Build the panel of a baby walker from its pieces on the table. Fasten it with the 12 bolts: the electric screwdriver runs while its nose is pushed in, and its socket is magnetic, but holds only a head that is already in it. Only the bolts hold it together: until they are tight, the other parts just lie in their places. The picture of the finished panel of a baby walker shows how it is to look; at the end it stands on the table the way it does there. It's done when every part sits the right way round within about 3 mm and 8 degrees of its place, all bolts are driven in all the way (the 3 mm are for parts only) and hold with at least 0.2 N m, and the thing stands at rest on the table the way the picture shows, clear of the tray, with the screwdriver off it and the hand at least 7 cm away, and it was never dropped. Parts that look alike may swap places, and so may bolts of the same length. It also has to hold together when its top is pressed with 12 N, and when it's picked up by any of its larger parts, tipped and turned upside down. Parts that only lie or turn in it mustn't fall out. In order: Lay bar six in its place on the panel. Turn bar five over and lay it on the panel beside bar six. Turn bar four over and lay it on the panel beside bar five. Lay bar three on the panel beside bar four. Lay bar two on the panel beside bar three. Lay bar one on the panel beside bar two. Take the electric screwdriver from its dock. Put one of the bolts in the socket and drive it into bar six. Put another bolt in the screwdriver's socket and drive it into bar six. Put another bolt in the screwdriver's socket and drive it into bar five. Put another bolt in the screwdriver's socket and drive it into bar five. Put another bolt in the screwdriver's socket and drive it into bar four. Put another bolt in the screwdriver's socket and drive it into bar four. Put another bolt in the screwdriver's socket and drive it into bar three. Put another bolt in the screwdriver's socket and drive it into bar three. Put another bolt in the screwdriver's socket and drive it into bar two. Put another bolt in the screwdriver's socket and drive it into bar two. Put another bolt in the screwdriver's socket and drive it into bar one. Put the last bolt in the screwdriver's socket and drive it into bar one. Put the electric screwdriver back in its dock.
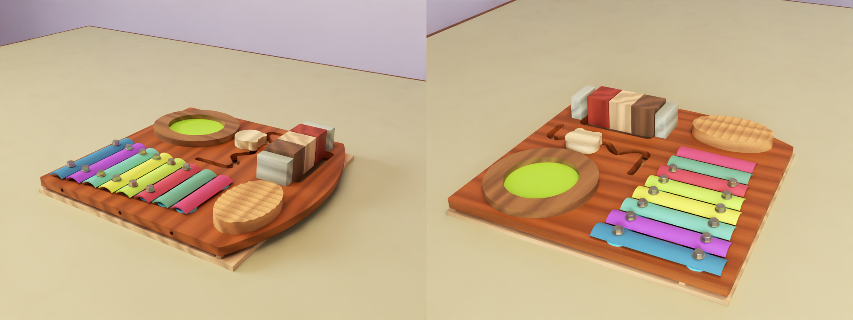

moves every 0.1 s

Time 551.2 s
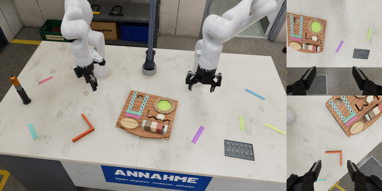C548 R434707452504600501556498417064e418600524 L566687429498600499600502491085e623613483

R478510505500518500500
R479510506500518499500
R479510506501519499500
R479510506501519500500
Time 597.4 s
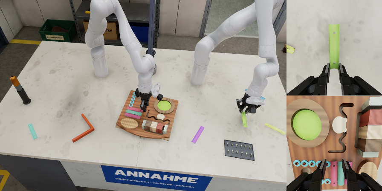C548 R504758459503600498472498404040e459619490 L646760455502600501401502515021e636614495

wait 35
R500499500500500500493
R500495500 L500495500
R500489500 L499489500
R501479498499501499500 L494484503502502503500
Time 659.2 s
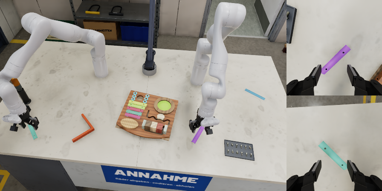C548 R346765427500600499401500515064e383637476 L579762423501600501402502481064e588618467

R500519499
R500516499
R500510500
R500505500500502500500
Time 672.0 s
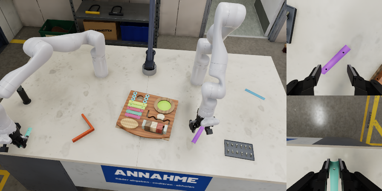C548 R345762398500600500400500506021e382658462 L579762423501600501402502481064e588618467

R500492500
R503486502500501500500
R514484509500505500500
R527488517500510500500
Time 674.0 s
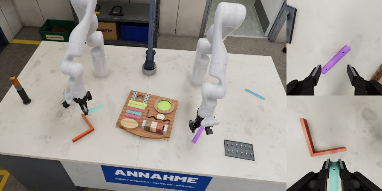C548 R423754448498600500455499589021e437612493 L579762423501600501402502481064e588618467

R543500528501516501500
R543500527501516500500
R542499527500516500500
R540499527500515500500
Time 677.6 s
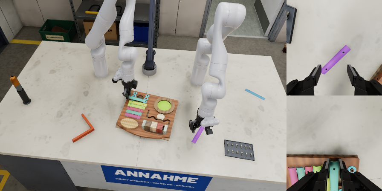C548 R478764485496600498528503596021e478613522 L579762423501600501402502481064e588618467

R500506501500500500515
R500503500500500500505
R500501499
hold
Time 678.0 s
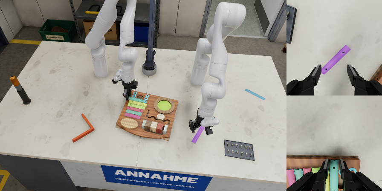C548 R478766485495600498527503596026e479614521 L579762423501600501402502481064e588618467

hold
R496499501
R491499503
R488499504
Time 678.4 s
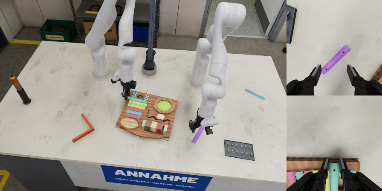C548 R476765486496600498527503596026e478613521 L579762423501600501402502481064e588618467

R488499504
R492499502
hold
hold
R500500500500500500483
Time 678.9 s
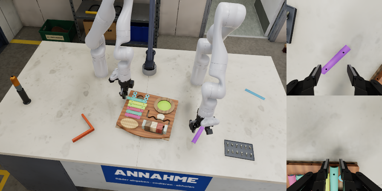C548 R473765486496600498527503596026e475612520 L579762423501600501402502481064e588618467

hold
hold
hold
hold
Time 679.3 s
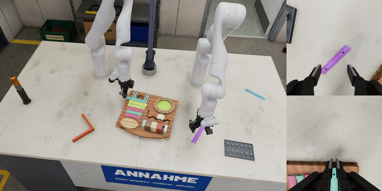C548 R473765486496600498527503596008e475612520 L579762423501600501402502481064e588618467

R502500499
R506500498
R509500498
R510500498
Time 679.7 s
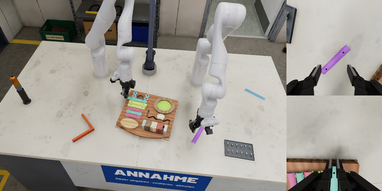C548 R476765486496600498527503596008e477613521 L579762423501600501402502481064e588618467

R508500497
R506500498
R504500499
R504500499
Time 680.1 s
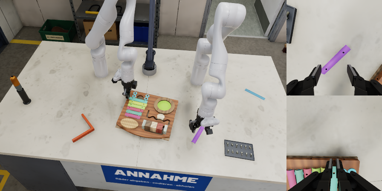C548 R478765485495600499527503596008e478614522 L579762423501600501402502481064e588618467

hold
R501500500500500500532
R498498500
R497495500
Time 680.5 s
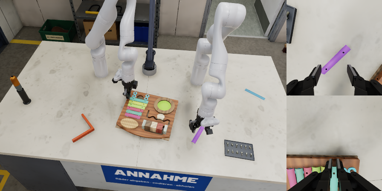C548 R478765485495600498527503596010e479614522 L579762423501600501402502481064e588618467

R497488500
R498484501
R500484500
R500489500
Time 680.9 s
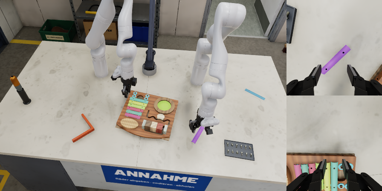C548 R477759485496600498527503596040e475610527 L579762423501600501402502481064e588618467

R500494500
hold
hold
R500500500
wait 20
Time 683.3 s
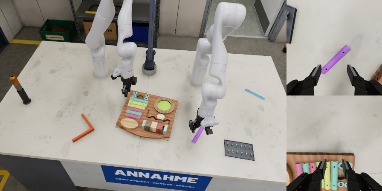C548 R477757485496600498527503596040e474610528 L579762423501600501402502481064e588618467

R500498500
R500493499
R497488497500498500530
R488485493501492499500
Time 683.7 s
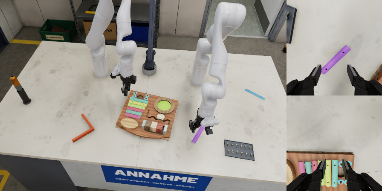C548 R476754485496600498525503597050e472608530 L579762423501600501402502481064e588618467

R478485487502486499500
R471486484503482499500
R469487483502481499500
R468486485502482499500
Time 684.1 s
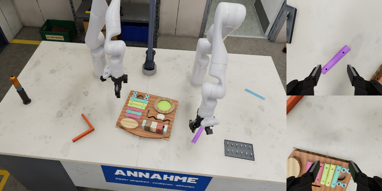C548 R465748478498600501499499600070e460605525 L579762423501600501402502481064e588618467

R468486486502483499500
R467486486501483499500e473494493
R468486486501483499500e470494494
R467486487501484499500
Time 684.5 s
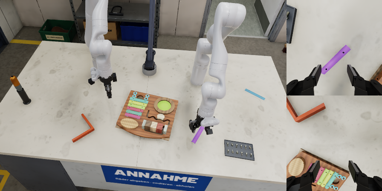C548 R451742473499600502474497596070e448602522 L579762423501600501402502481064e588618467

R467486487501485499500e477496498
R466485488500485499500e474496499
R463484488500483499500e471497500
R460484489500483499500e471497500
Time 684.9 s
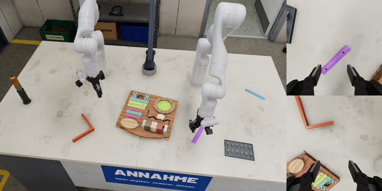C548 R436735467501600503451498587070e437600522 L579762423501600501402502481064e588618467

R459484490500483499500e473498501
R458484491500483499500e475499501
R457484492500484499500e476500501
R456484493500484499500e476500501
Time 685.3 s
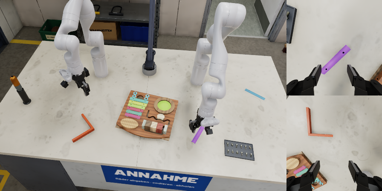C548 R418728464502600503431499572070e426600523 L579762423501600501402502481064e588618467

R455485494500483499500e476501501
R454485495499483498500e476501502
R453486497499484499500e475502502
R452486498499484499500e474502503
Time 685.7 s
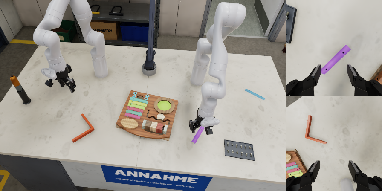C548 R398722462502600502415501553070e416600524 L579762423501600501402502481064e588618467

R450486500499483499500e471503504
R448486502499483499500e469504506
R447487504499483500500e466506508
R447488506499483500500e464507510
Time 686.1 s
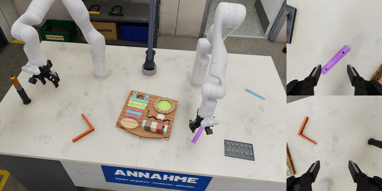C548 R376716463503600501404502529070e403602526 L579762423501600501402502481064e588618467

R448490508499484500500e467508510
R451491509499485500500
R452492510499485500500
R452492513499484501500
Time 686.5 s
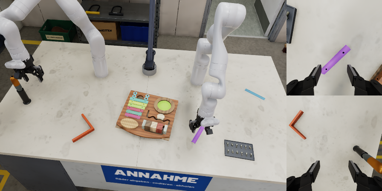C548 R355712467503600500400503506070e391605529 L579762423501600501402502481064e588618467

R451493515499484501500
R451494517499484501500
R451496519500484501500
R452498522500484501500
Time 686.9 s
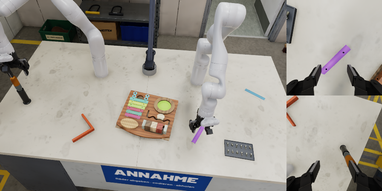C548 R334709474501600499402501482070e382608532 L579762423501600501402502481064e588618467

R455501522500485501500e476511511
R460508521500487502500
R471512515500490501500
R485515508
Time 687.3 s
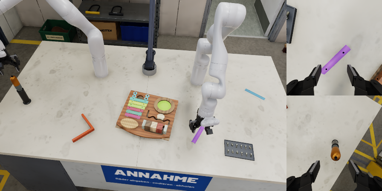C548 R319713482501600499406500465070e373613536 L579762423501600501402502481064e588618467

R496514502500499501500
R501508499
hold
hold
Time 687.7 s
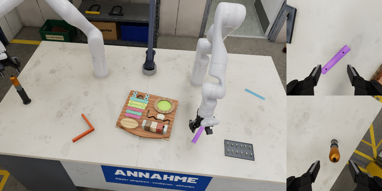C548 R319715482500600499406499465070e372614536 L579762423501600501402502481064e588618467

hold
R500500500
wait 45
L499505500
L499512500
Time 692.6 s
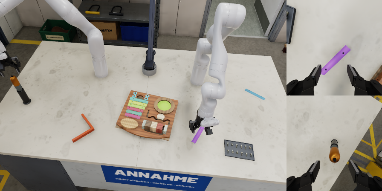C548 R319715482500600499406499465070e372614536 L578763423501600501402502481064e588618467

L500518501
L501519500
L500515500
L500511500
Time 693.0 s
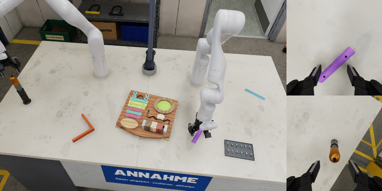C548 R319715482499600499406499465070e372614536 L578770423501600501402502481064e587622462

L500506499500499500500
L500504500500497500500
L500501500500491500500
L500501500500485500500
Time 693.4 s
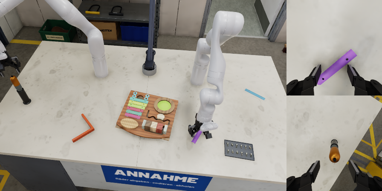C548 R319715482499600499406499465070e372614536 L579771423502600501404502473064e586623461

L499501501500482500500
L499501501500482500500
L500501500500482500500
L500501500500481500500
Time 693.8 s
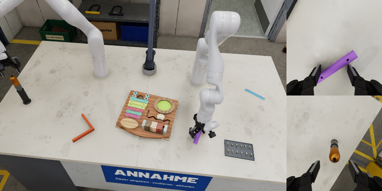C548 R319715482499600499406499465070e372614536 L579771423501600501414502448064e583623461

L500501501500482500500
L499501502500482500500e496501500
L501501501500484500500
L500501501500488500507
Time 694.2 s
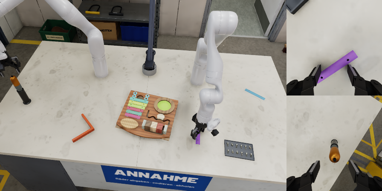C548 R319715482499600499406499465070e372614536 L579771423501600501429502429065e581623462

hold
L500501500501498500500
hold
L500499499
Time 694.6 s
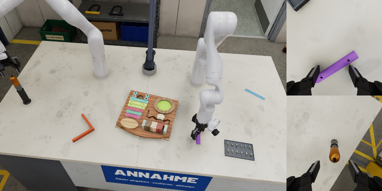C548 R319715482499600499406499465070e372614536 L579771423501600503432502427072e580623461

L500495500
L500490500499500500460
L500487501499503500460
L500489506500507500460
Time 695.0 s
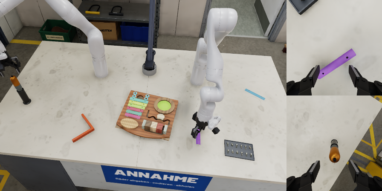C548 R319715482500600499406499465070e372614536 L579768424501600502430502429064e580621464

L501492509500512500500
L501496512500516500460
L502498512500517500475
L501498512500517500500
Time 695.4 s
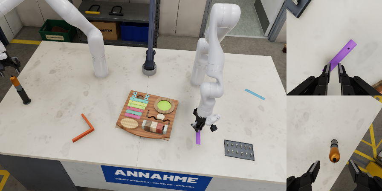C548 R319715482500600499406499465070e372614536 L579766429501600501415502447008e583618467

L502498513500517500500
L501497514500518500500
L502497513500517500500
L500498512500518500500
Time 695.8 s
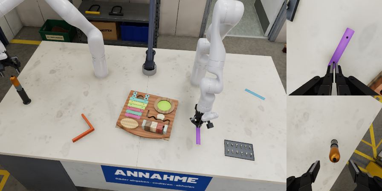C548 R319715482500600499406499465070e372614536 L579765434502600501405502470003e586616470

L502498513501517500500
L501498513501517500500
L502498513500517500500
L502498513500517500500
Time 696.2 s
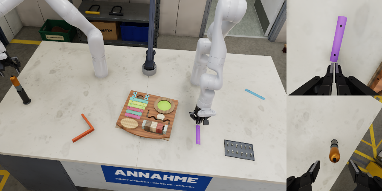C548 R319715482500600499406499465070e372614536 L580764439502600501400502495003e589614472

L502498510500514500500
L500499507500511500500
L501500505
L500500502
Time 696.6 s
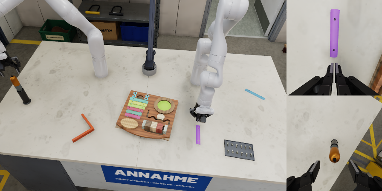C548 R319715482500600499406499465070e372614536 L580764442502600501400502509003e591613474

L500500500500500501500
hold
L500500500
hold
hold
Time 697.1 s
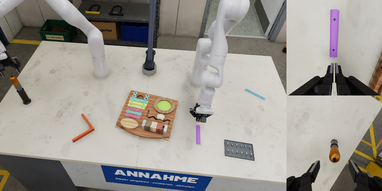C548 R319715482500600499406499465070e372614536 L580763442502600501400502509003e592613474

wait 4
L500501500
L501504500500501500500
L501508500500502500500
L502510500500502500500
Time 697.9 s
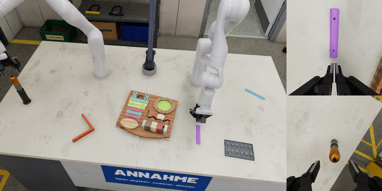C548 R319715482500600499406499465070e372614536 L580765442502600501401502510003e592614473

L502510500500502500500
L501508501
L500506500
hold
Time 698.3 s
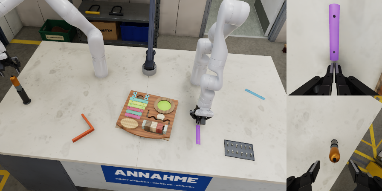C548 R319715482500600499406499465070e372614536 L581769442502600501401501512003e592616469

L500501500
L499500496
L499500490
L498500482
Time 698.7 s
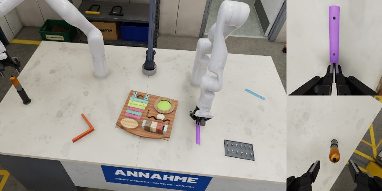C548 R319715482500600499406499465070e372614536 L581769441502600501401502512003e592617468

L497500475
L497501472
L497501472
L496500471
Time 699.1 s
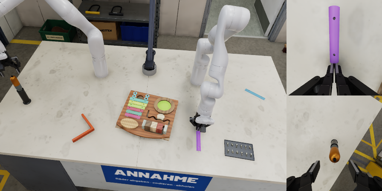C548 R319715482499600499406499465070e372614536 L580769429502600501401502512002e592620464

L495499471
L495500472
L495500472
L495501472
